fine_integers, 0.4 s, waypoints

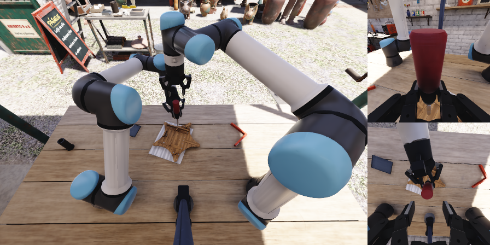R 414 30 405, -1 0 -100, 5 -100 0, 56. L 413 34 249, -92 -25 -29, -26 97 -1, 29. Camera -87 -1 855, 59 0 -81, -1 -100 0
41352,3009,40470,31388,811,-236,5595,41326,3370,24905,2337,-18580,1941,2889

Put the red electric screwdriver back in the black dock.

41329,2976,41272,31346,807,-318,5597,40680,9687,25059,2140,-18674,1769,0
